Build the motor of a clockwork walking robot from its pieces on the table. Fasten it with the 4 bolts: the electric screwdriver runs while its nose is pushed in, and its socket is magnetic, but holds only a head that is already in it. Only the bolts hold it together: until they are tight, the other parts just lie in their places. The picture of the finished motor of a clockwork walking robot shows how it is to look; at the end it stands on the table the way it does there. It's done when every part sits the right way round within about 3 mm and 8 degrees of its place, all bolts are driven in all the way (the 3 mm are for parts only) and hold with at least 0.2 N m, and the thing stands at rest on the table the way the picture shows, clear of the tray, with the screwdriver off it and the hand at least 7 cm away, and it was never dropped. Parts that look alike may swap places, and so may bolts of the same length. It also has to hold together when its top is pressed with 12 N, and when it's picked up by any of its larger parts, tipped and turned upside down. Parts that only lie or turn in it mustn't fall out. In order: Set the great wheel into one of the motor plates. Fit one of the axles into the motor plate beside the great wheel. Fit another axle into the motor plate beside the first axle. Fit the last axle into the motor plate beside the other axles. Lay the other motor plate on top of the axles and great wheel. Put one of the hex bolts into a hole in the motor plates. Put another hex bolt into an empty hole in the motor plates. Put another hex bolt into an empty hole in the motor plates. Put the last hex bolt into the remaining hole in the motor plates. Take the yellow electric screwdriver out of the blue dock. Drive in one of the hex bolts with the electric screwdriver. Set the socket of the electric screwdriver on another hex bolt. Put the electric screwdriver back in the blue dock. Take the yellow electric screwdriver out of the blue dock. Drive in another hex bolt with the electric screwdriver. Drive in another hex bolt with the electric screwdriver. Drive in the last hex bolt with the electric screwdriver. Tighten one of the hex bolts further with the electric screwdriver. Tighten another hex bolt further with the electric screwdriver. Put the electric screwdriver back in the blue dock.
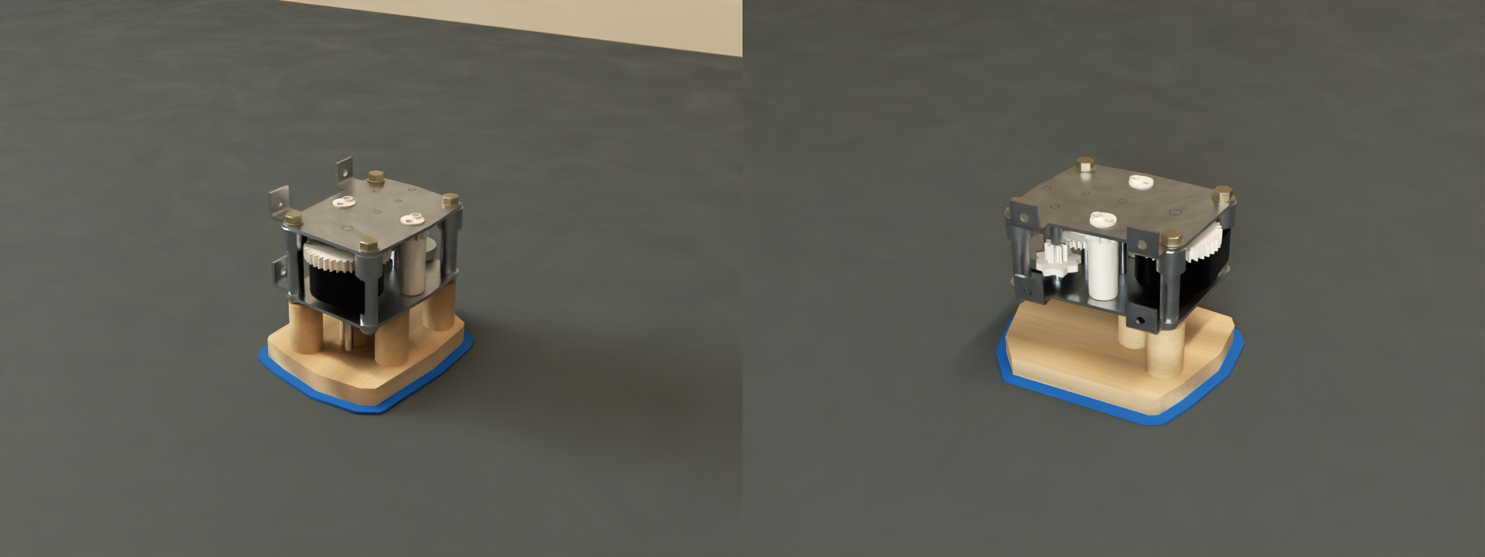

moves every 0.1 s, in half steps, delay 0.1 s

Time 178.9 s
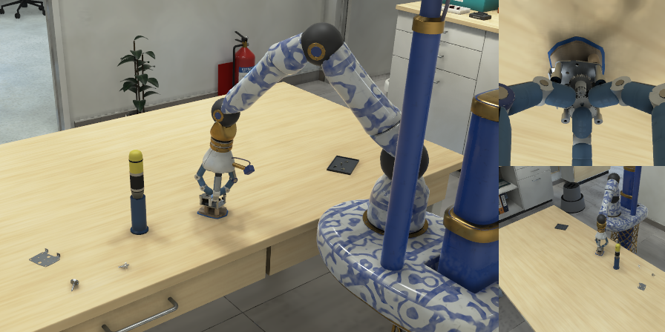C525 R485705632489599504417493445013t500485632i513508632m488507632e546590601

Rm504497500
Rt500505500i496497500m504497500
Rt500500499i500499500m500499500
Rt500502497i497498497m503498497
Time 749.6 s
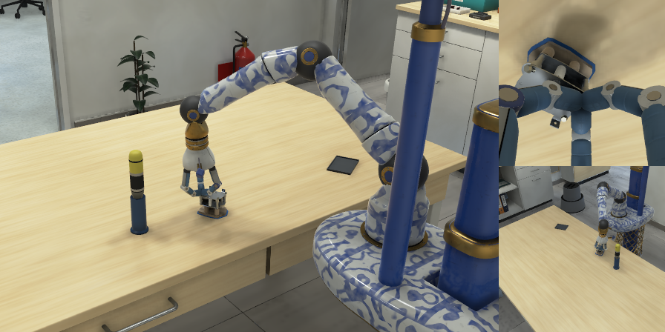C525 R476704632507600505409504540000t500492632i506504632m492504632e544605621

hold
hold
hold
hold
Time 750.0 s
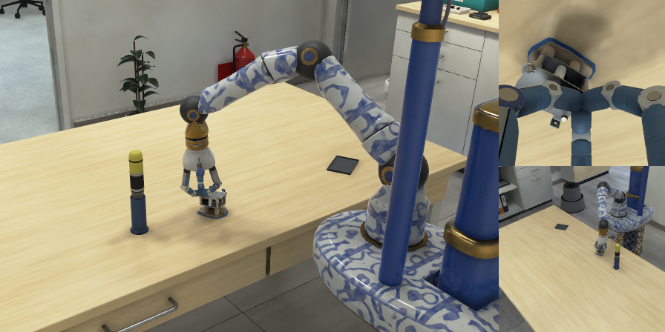C525 R476704632507600505409504540000t500492632i506504632m492504632e544605621

hold
hold
hold
Rm502501500
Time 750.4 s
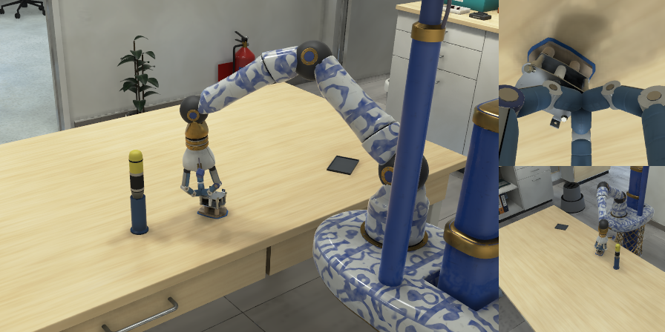C525 R476704632507600505409504540000t500492632i506504632m492504632e544605621

hold
hold
hold
hold
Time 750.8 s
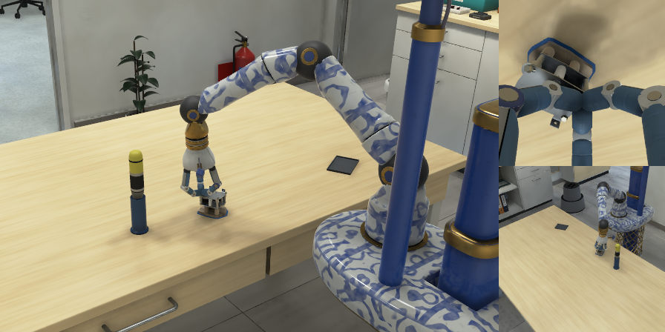C525 R476704632507600505409504540000t500492632i506504633m493505632e544605621

hold
hold
hold
hold
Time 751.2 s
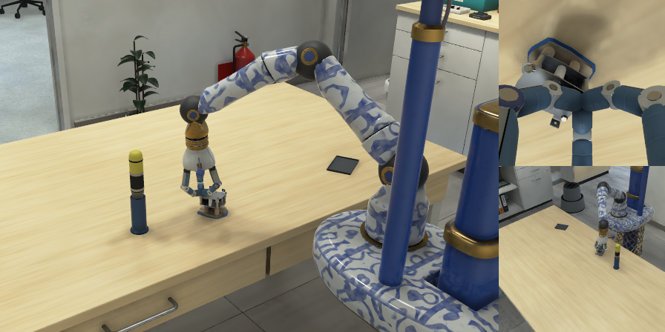C525 R476704632507600505409504540000t500492632i506504633m493505632e544605621

Ri497498498
hold
Rt500503498i495497497m504497497
R500500500
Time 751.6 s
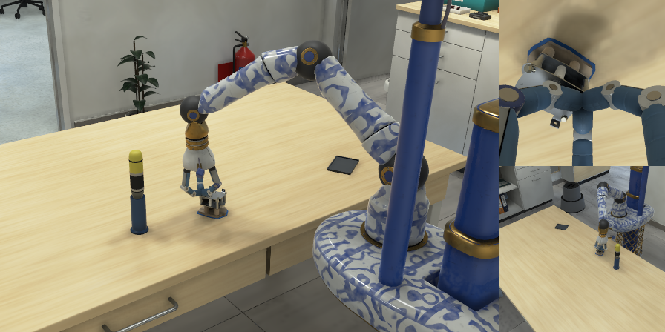C525 R476704632507600505409504540000t500492632i506504633m493505632e544605621

Rt500502499i497498498m502498498
Rt500501500i500500499m501500500
Rt500499500i501501500m499501500
Rt500498500i502501500m498501500
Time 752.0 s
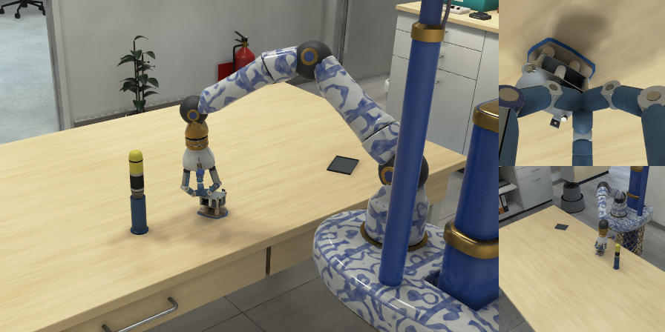C525 R475704632507600505409504540000t500493632i506504633m493505632e544605621

Rt500497500i502501500
Ri503501500
R500498500t500496500i504502500m497501500
Rt500496500i504502500m497501500
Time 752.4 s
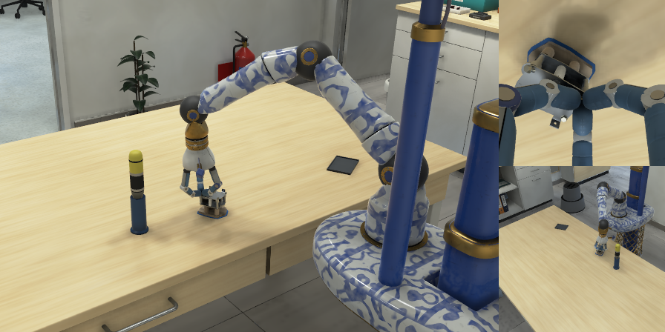C525 R475704632507600505409504540005t500490632i509505633m491506632e544605621

hold
R502498500
Rt500496500i504502500m496502500
R500498500
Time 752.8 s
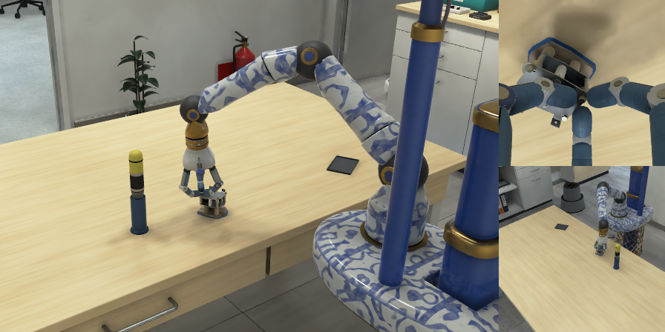C525 R476704632507600505409504540011t500486632i512507633m488507632e544605621

hold
hold
hold
R500498500
R500494500
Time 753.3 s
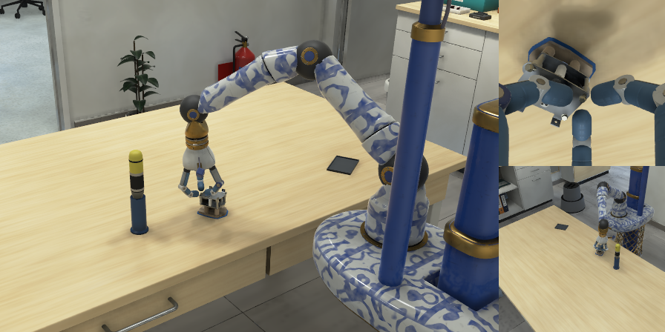C525 R476704632507600505409504540019t500483632i515509633m485509632e544605621

R500490500500498502500
R500484500t500497500i502501500m498501500
R500474500500500500500e510494502
R500468500
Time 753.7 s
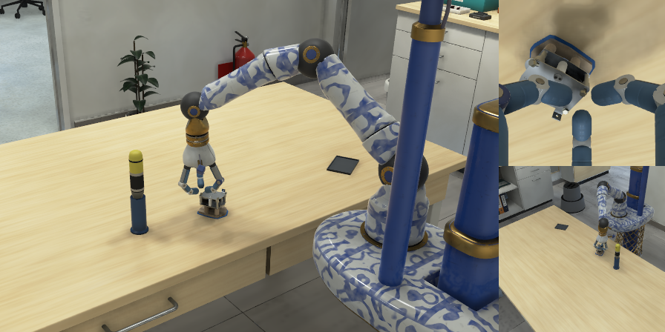C525 R475701632506600505408503539021t500481632i516509633m484509632e545604621

R502474500
R500482500
R500492500
hold
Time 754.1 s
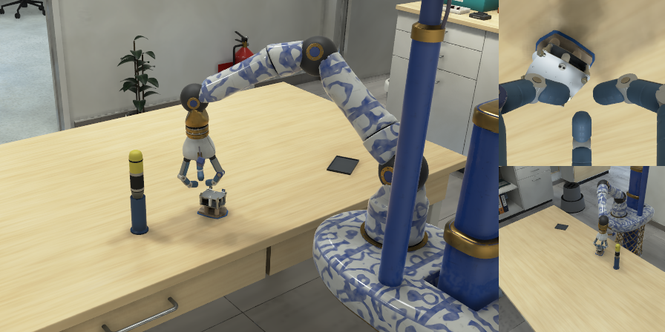C525 R475696632506600505408504540024t500480632i517510633m483510632e547602620

hold
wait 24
R500496500
R500488500
R500474500
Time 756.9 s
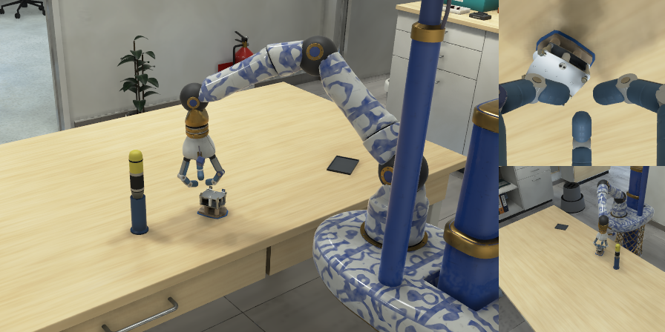C525 R475695632506600505408504540024t500480632i517510633m483510632e547602620

R500452500
R500430500
R500414500
R500406500
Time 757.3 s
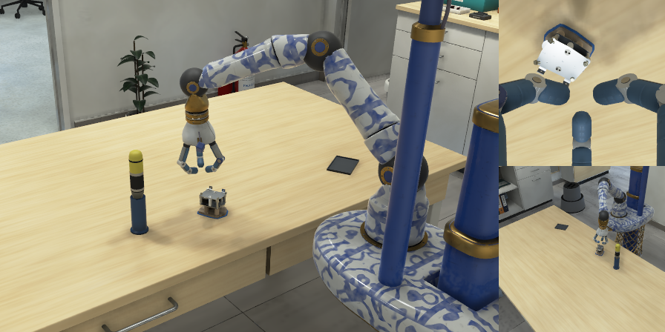C525 R475684632506600505408504540024t500480632i517510633m483510632e549599618

R502402498
R500402498
R500412500
R500428500
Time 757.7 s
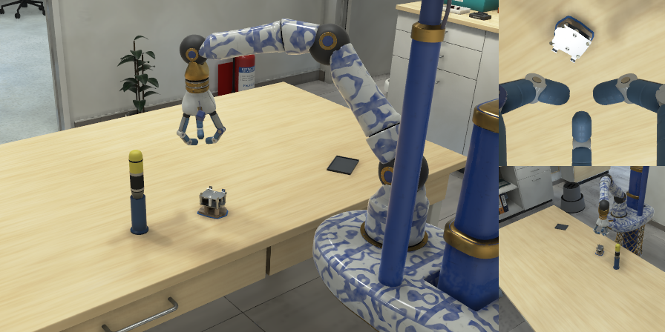C525 R475663632506600505408503540024t500480632i517510633m483510632e552594614

R500450500
R500470500
R500486502e499504506
hold
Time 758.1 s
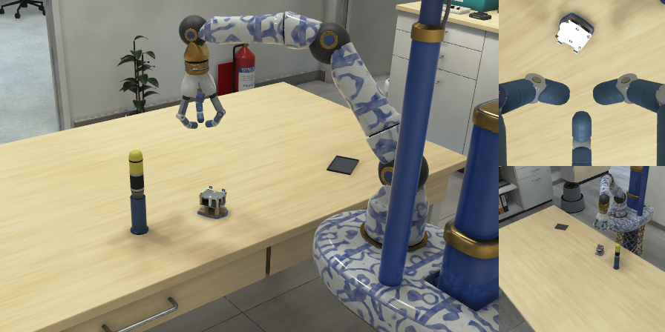C525 R475653632506600505408504540024t500480632i517510633m483510632e552592612

hold
hold
hold
B500503500
B500509500
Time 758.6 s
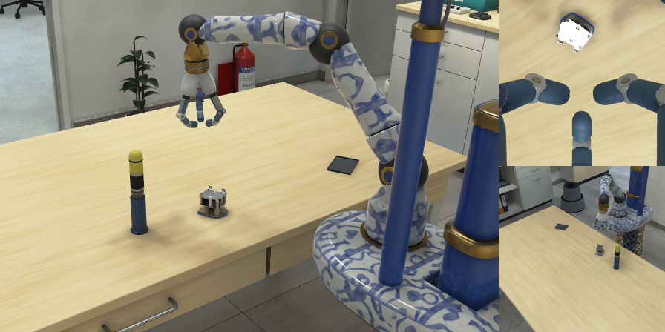C525 R475653632506600505408504540024t500480632i517510633m483510632e552593613

B500516500
B500523500
B499531500
B499537500
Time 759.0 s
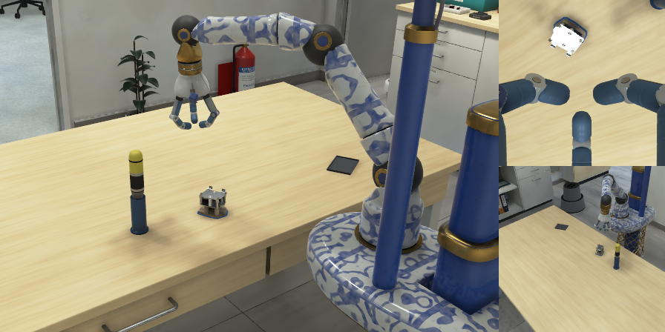C525 R470653628506600505408504540024t500480632i517510633m483510632e547593609

B500542501
B500546501
B499550500
B499551500
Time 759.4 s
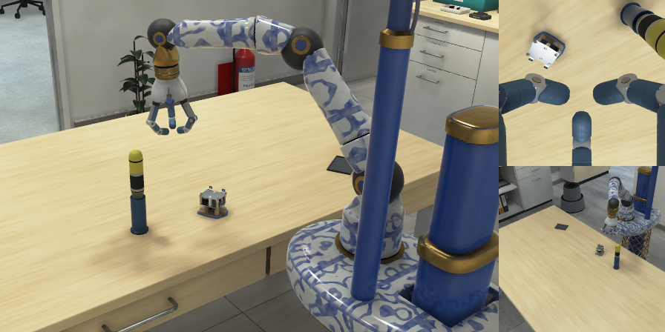C525 R456653617506600505408504540024t500480632i517510633m483510632e533593598

B499551500
B500550500
B500548500
B499544501
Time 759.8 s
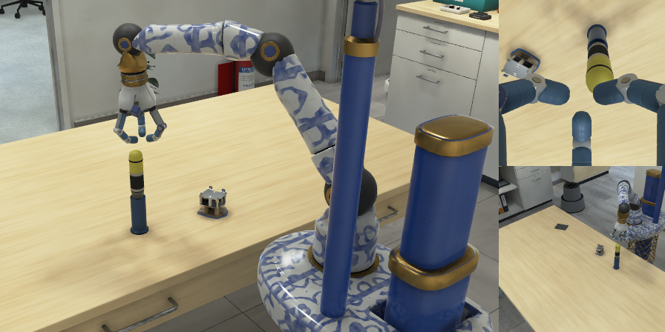C525 R439653603506600505408504540024t500480632i517510633m483510632e516593585

B499539501
B500533500
B500526500
B500519500
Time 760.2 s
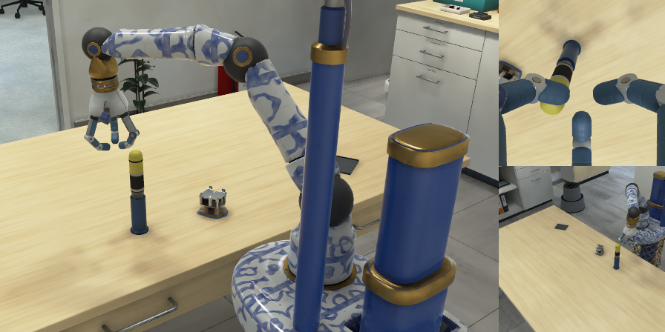C525 R426653592506600505408504539024t500480632i517510633m483510632e502593574

B500511500
hold
hold
hold
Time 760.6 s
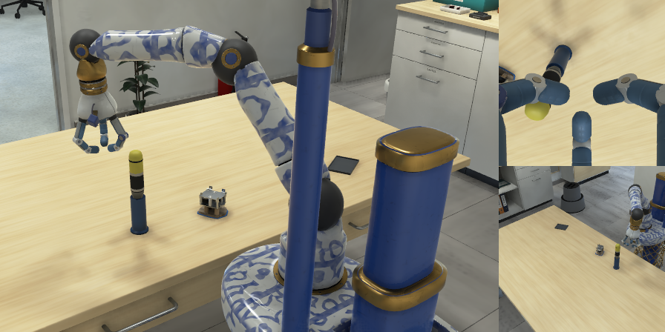C525 R421653589506600505408504539024t500480632i517510633m483510632e498593571

hold
hold
hold
hold
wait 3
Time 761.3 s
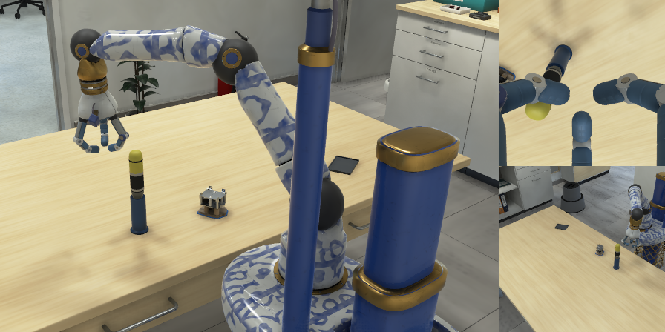C525 R422653589506600505408504539024t500480632i517510633m483510632e498593571

hold
Re498496489
Re493490474
Re493486466
Re491488465
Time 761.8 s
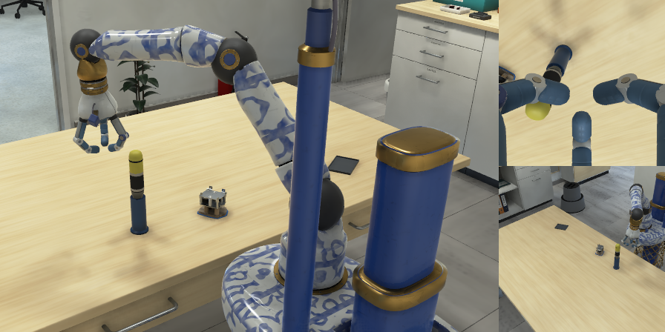C525 R422653589506600505408504539024t500480632i517510633m483510632e497592568

Re491490465
Re489492465
Re489494465
Re489496467
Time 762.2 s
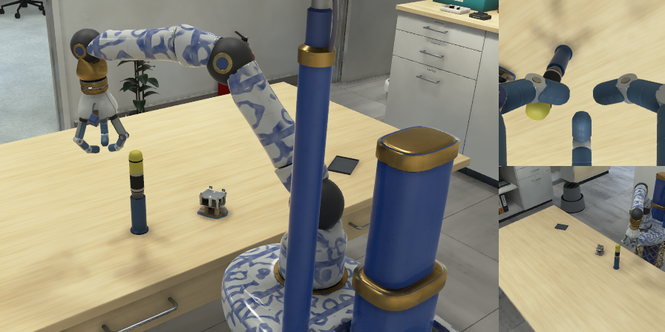C525 R422653589506600505408504539024t500480632i517510633m483510632e495590561

hold
hold
hold
hold
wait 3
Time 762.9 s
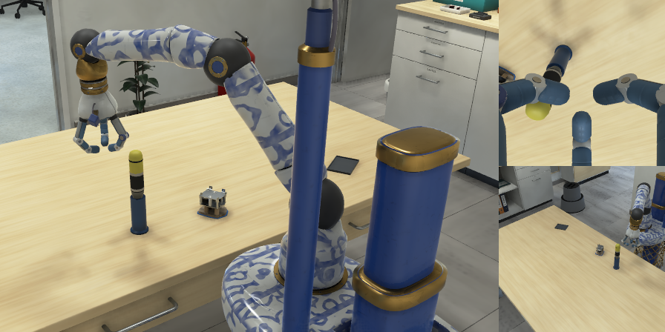C525 R422653589506600505408504539024t500480632i517510633m483510632e494589556

hold
R503500503
R508500508
R516500520498500502500t500495500i505503500m495503500
R528502531497500503500
R540504544495500505500
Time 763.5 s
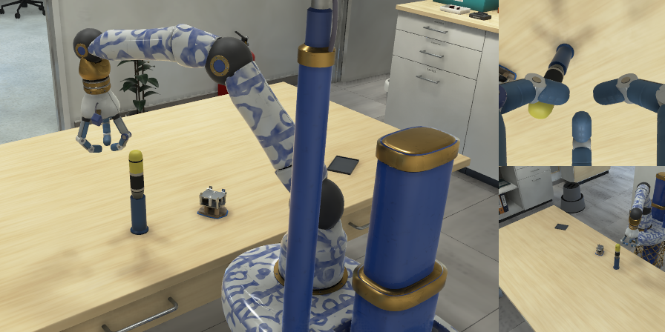C525 R423653591506600505408504539025t500479632i518510633m482510632e495588557

R547504555494500507500t500493501i507504500m493504500
R547506557494500507500t500496500i503502500m496502500
R540508550497500505500t500493502i507504502m493504503
R529510535t500495502
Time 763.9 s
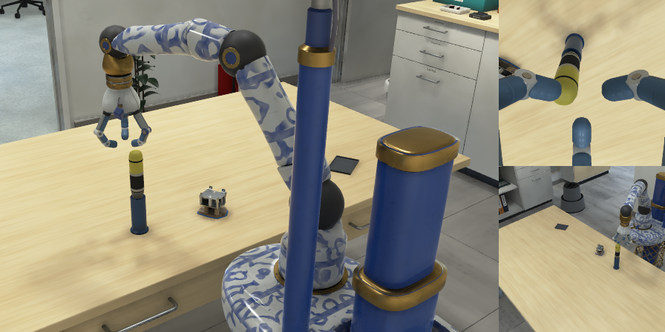C525 R432654602501600501408501539041t500471633i525514633m475514632e502585561

R518512522
R508510510
R503504503
R502500500
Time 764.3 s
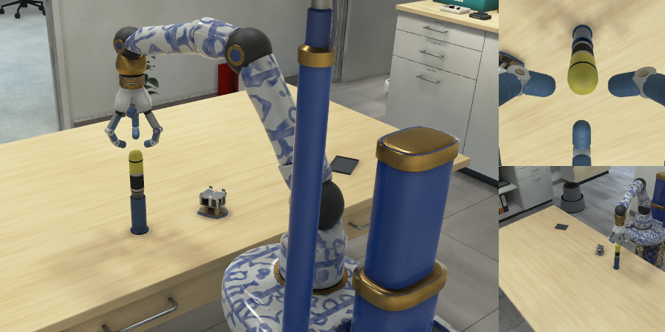C525 R437657607500600500408500539051t500466635i529517635m471517635e504585562

hold
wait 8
R500500500
R500506500
R500516500
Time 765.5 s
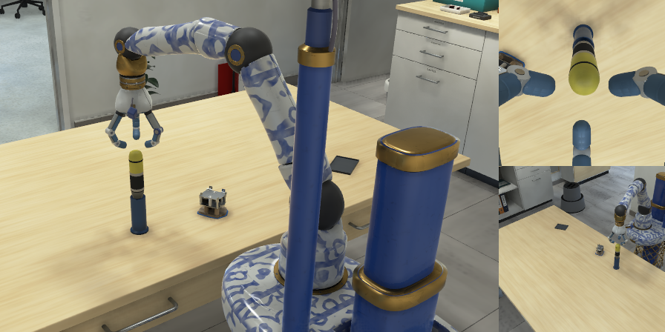C525 R437657607500600500408500539051t500466635i529517635m471517635e504585562

R502534502
R502550502
R502564502
R500572500
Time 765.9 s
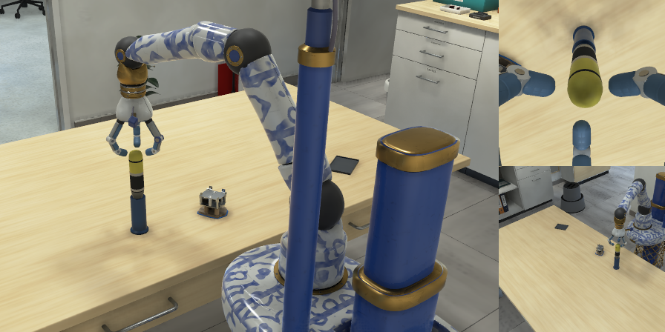C525 R437664608500600500408500539051t500466635i529517635m471517635e504586563

R500570500e483512504
R500560500
R500544502
R500532500
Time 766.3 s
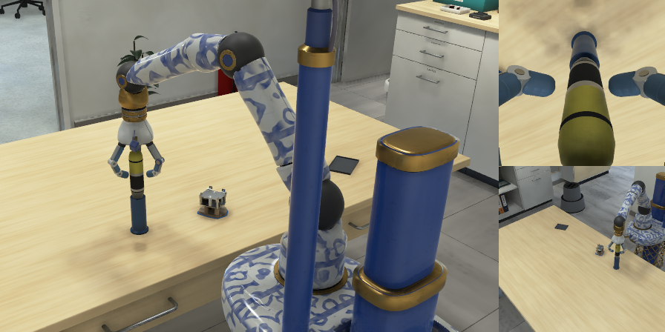C525 R437678608501600500408500539051t500466635i529517635m471517635e500588565

R500522500
R500516500
R500510500
R500508500
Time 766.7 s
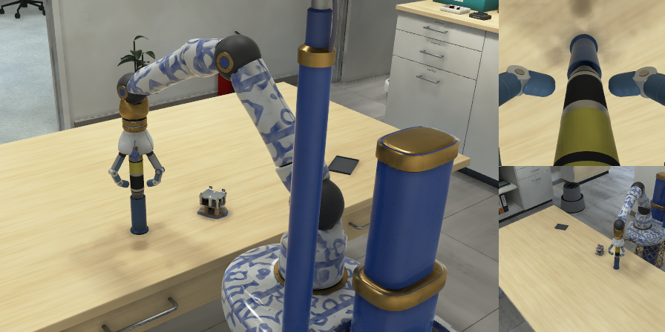C525 R437684608500600500408500539051t500466635i529517635m471517635e499590566

hold
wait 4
Rt500506498i495498498m504498497
hold
Ri496498498
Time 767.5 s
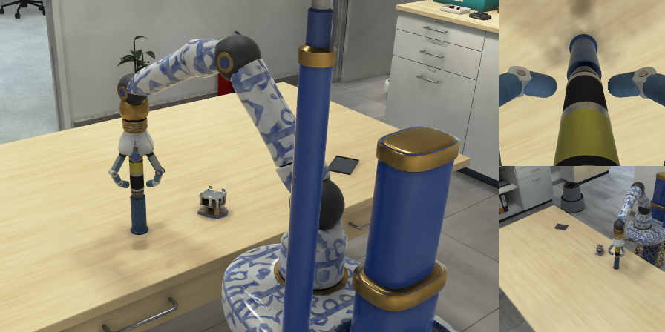C525 R437684608500600501408500539047t500469634i527516634m473516634e499590566

Rt500501499i497498499m504498499
Ri496497500m504498500
Ri496497500m504498500
Rt500504500i500499500m504498500
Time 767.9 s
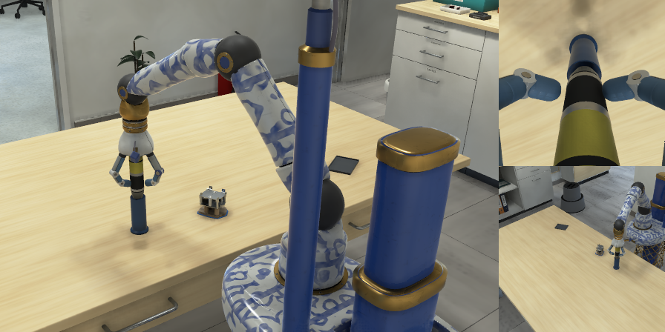C525 R437684608500600501408500539039t500472632i524514633m477513632e499590566

Rt500505500i501500499m504497500
Rt500505500m504497500
Rt500504500m504498500
Rt500503500m502499500
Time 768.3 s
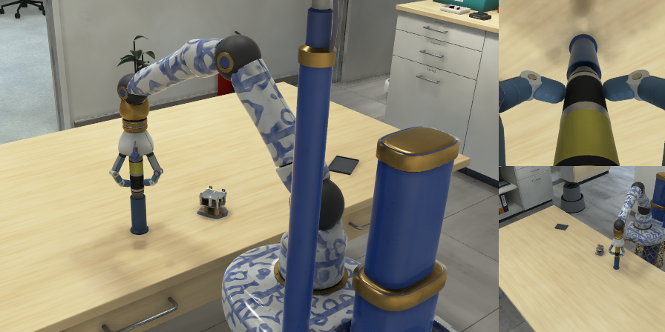C525 R437684608500600501408500539033t500477633i524514633m481511633e499590566

Rt500500499i497498499m503498498
Rt500506496i488493494m511493493
Rt500512492i481489488m518489486
R500506498498500500500t500515491i479488485m521488483
Rt500514491m520489484
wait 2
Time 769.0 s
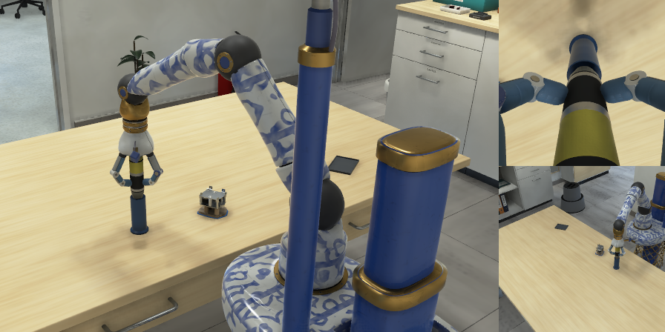C525 R437684608500600500408500539029t500478632i522513632m483510632e499590566

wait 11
Rm520488484
hold
hold
hold
hold
hold
R500500498
R500490498
R500472498i480487485
R502450498
R502430500
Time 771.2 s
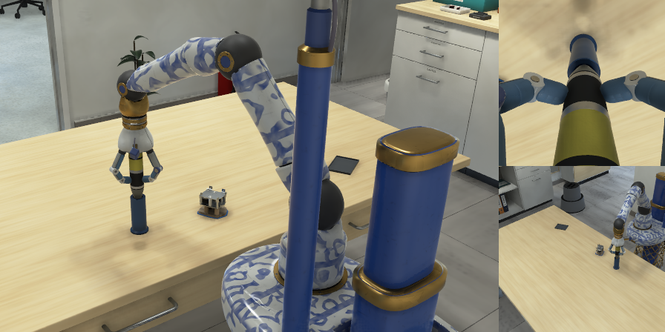C525 R437681608500600500408500539029t500478632i522513632m483510632e500589565

R500418500
R506412501
R517412506
R540432515
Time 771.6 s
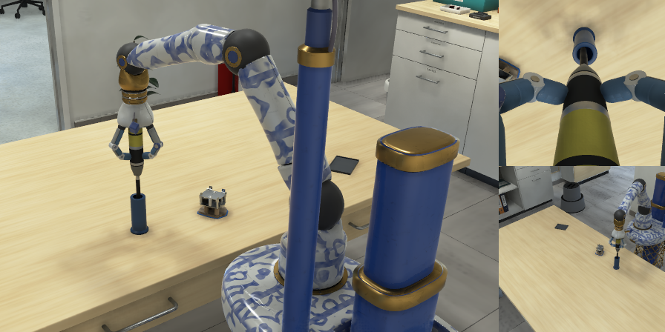C525 R438664608500600500408500539029t500478632i522513632m483510632e503586563

R568468525
R589494534
R596502540
R596502540
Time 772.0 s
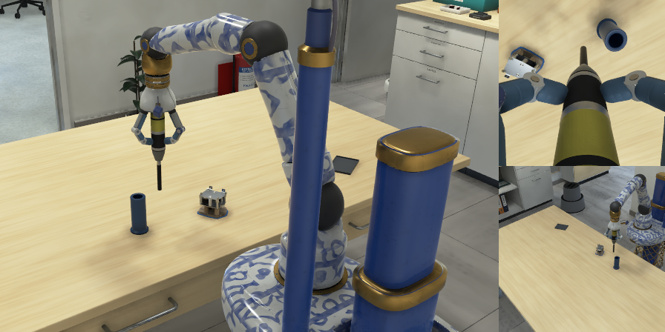C525 R453658614500600500408500539029t500478632i522513632m483509632e512581561

R596500540
R594502539500500498500
R594504539
R577516529
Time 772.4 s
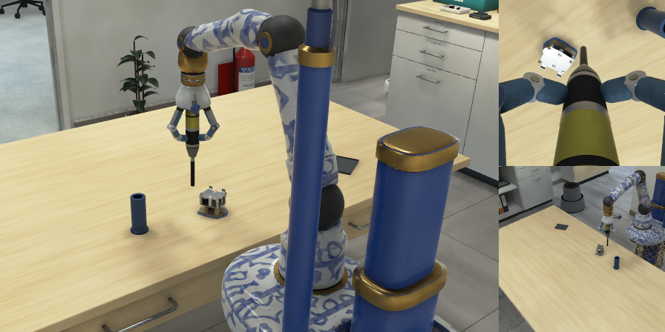C525 R474659622500600500408500539029t500478632i522513632m483509632e521577559

R553532520
R526540512
R509534504
R502520500
